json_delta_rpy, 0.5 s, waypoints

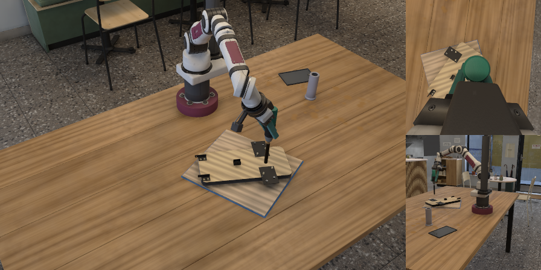R 478 -43 212, -2 49 -87, 100 4 0, 30. Camera 1183 -754 1045, -63 42 -65, 55 83 0

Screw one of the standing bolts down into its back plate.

{"arm": {"position": {"x": -0.9, "y": -4.6, "z": -5.6}, "grip": 0.00}}
